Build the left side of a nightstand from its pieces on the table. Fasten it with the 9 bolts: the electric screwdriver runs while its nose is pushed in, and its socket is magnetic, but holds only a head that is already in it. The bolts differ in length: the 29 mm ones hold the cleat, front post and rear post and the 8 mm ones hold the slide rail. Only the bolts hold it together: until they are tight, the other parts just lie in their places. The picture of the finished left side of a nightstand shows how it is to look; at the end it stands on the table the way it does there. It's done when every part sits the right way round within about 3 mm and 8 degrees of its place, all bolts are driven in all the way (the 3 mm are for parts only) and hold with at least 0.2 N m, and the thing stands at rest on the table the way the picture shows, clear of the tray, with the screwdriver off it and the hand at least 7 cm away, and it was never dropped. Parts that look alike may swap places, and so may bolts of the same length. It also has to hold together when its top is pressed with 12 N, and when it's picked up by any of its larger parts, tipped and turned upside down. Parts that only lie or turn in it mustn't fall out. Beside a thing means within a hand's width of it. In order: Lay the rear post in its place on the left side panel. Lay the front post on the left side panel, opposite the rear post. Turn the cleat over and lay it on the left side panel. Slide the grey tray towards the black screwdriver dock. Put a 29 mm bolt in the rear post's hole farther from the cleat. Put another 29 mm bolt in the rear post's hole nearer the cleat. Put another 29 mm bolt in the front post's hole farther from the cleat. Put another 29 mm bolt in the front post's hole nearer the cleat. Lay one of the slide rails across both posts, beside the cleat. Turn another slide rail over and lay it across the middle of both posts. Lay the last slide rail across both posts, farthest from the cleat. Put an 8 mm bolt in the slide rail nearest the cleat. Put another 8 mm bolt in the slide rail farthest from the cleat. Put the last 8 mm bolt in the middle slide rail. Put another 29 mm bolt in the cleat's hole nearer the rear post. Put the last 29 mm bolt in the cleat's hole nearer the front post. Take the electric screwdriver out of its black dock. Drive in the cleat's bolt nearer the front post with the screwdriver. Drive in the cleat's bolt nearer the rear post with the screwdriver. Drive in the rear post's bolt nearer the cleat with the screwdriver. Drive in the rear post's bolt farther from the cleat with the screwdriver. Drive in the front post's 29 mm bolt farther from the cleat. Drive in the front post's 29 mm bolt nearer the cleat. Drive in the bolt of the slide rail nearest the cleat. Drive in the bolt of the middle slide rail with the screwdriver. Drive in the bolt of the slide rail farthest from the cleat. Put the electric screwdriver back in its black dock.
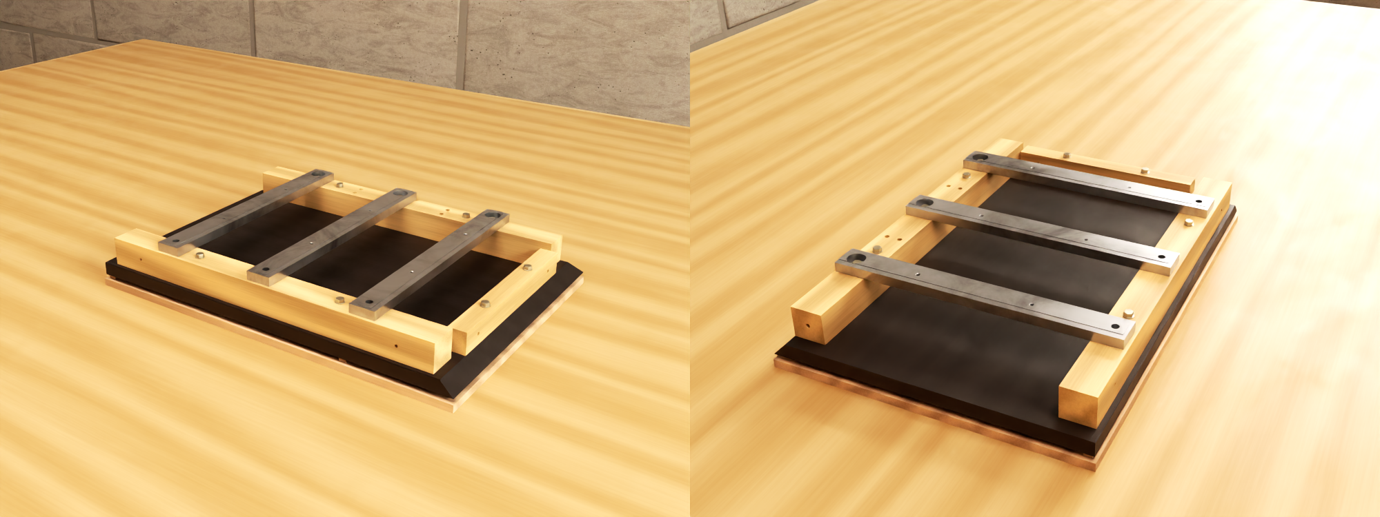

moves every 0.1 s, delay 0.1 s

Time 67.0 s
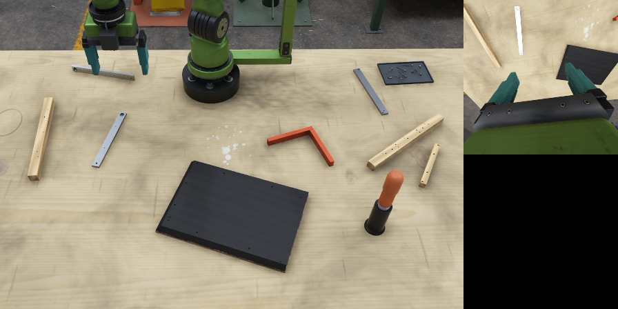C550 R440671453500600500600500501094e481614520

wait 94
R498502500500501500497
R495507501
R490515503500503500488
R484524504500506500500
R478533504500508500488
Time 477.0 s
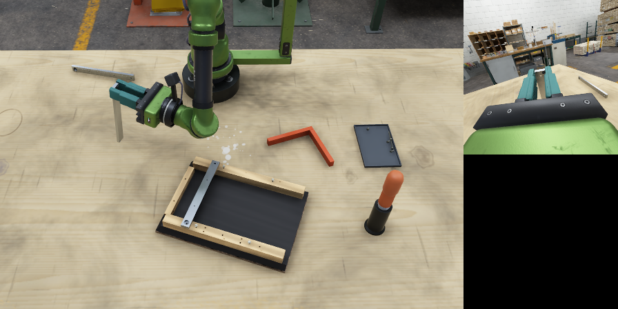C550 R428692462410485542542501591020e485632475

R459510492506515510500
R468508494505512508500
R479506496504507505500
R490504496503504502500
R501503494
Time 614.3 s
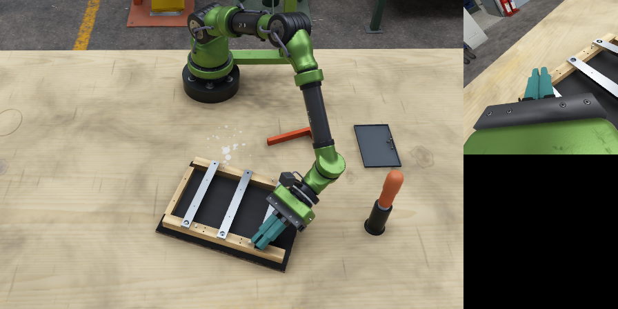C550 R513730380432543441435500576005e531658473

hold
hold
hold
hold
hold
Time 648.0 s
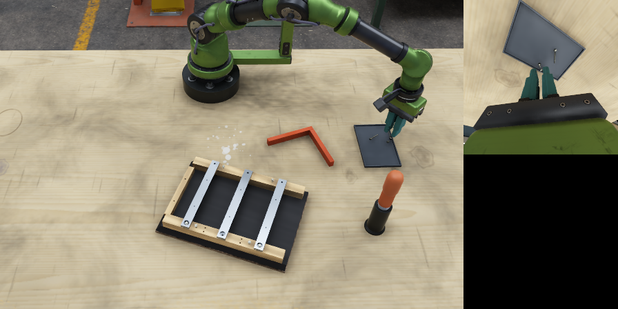C550 R606735468500600500428500569012e535649485

hold
hold
hold
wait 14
R499503498
R496506497500501500500
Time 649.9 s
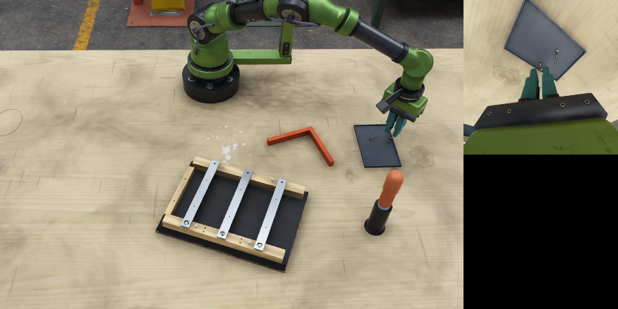C550 R606735468500600500426500567012e535649485

R493512494500503500500
R492515491500505500500
R493516492500504500500
R495512495500503500500
R497508497
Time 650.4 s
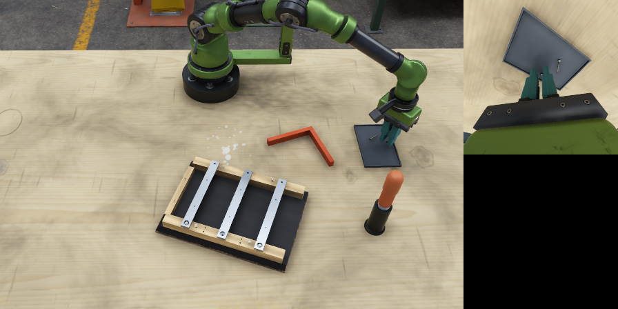C550 R603742465500600500430500571012e535651482

R498505499
R499504500
R499503501
R500503500
hold
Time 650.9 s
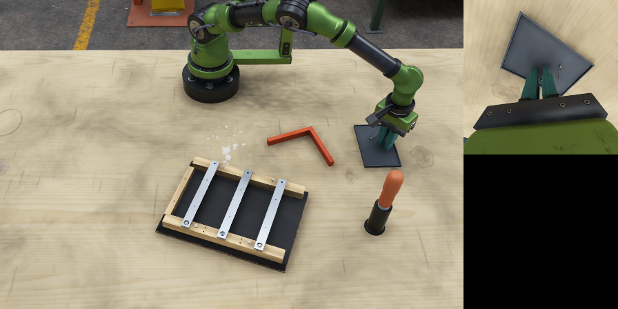C550 R602744464500600500431500572012e535652482

R500501500
R500501500
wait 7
R500501500500500500488
hold
hold
hold
hold
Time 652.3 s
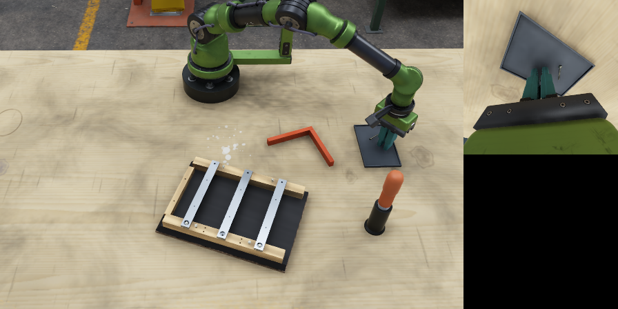C550 R602744464500600500431500572006e535652482

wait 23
R500498500
R500494500
R499487498
R497481497499500501500
R490476492498501502500
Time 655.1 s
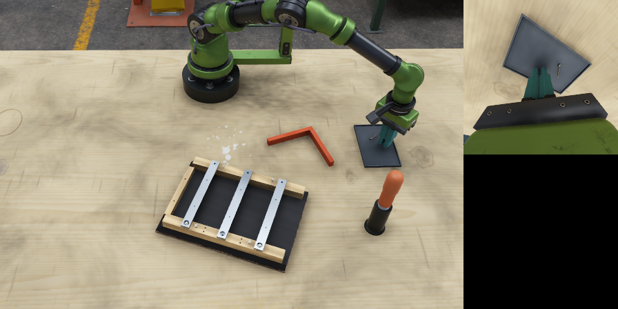C550 R601741464500600500431500572005e534650482

R481474487496501504500
R470475480494500507500
R462477476492500509500
R457478471491501510500
R456478469491501510500
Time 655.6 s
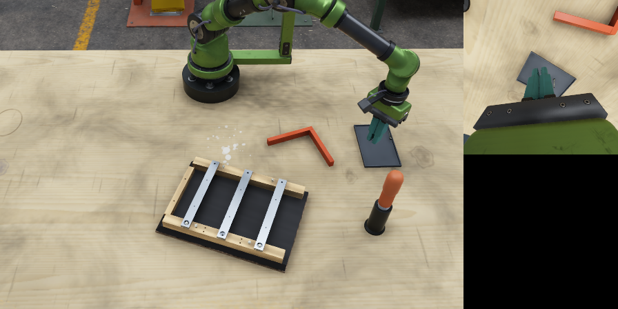C550 R585727452488598488432500573005e526639486

R455481468491501511500
R454485468490501512500
R452489470489501512500
R451492470489501512500
R452495469489501512500
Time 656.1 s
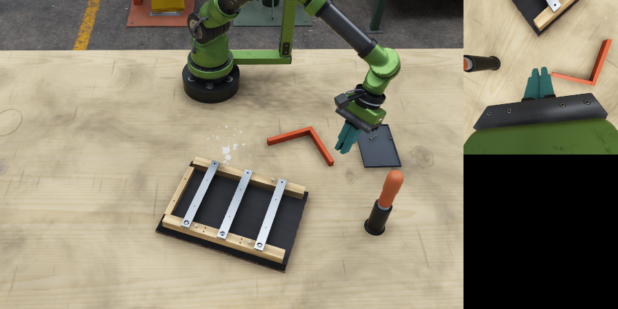C550 R560719436468590470433500574005e519632489

R454498468489501513500
R454499468489500513500
R454499468489500513500e496501495
R454499469489501512500
R455500470489501512500
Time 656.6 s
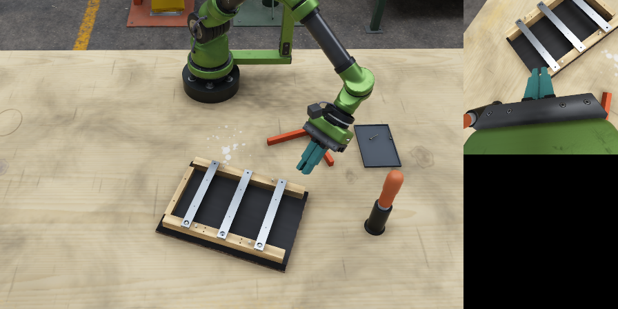C550 R535718418449573454434500575005e517632487

R455503469489501512500
R455506469489501512500
R455509469490501512500
R455509470490500512500
R458508473491500511500
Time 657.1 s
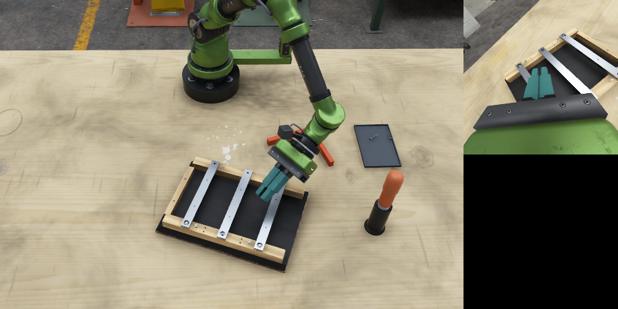C550 R514721403435552444435500576005e519636482

R464507477492500509500
R474505483494500506500
R484503489496500504500
R493501494
R497500498
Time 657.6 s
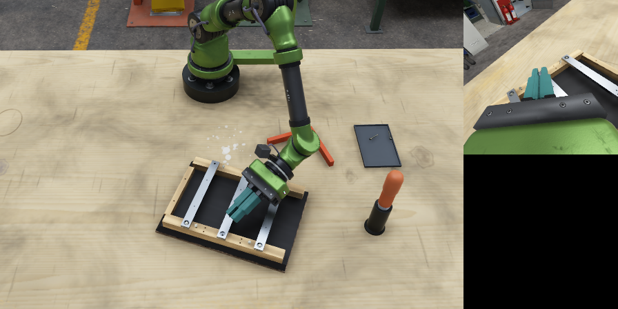C550 R499724393430537439435500576005e521644476

hold
hold
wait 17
R499501499
R497501497
R494502495
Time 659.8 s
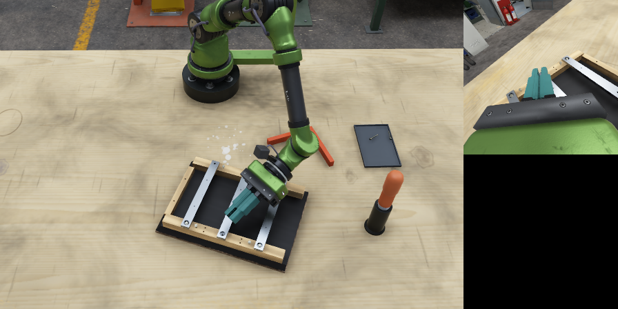C550 R498724393430537439435500576005e520644475

R492504492
R490505490
R489505490
R491505492
R495505496
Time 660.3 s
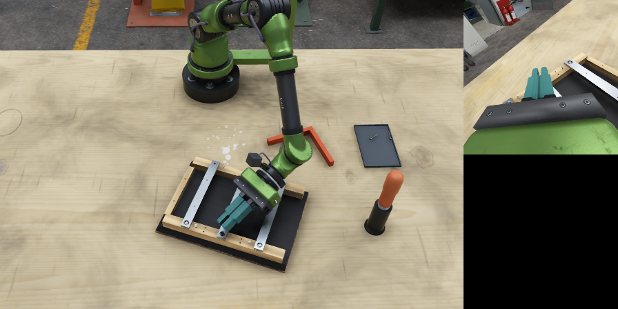C550 R494726389429537439435500576005e519647472

R498504498
R500504499
R500504499
R500504499
hold
